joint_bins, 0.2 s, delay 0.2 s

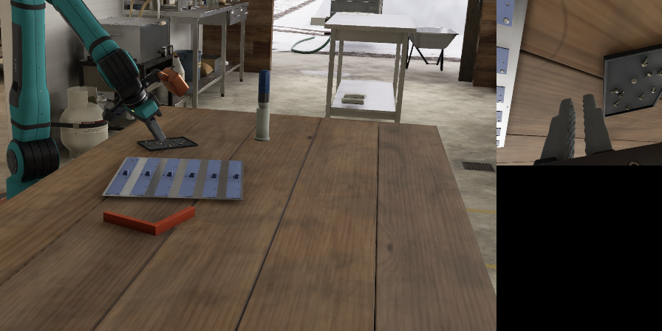R joints 50 -1 121 37 64 -100, 499 -338 53, 42 33 -84, -54 84 5, 11. Base. Camera 667 -2103 502, 4 96 -29, 100 -3 3

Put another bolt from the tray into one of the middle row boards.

109 127 126 103 127 177 24 128 128 128
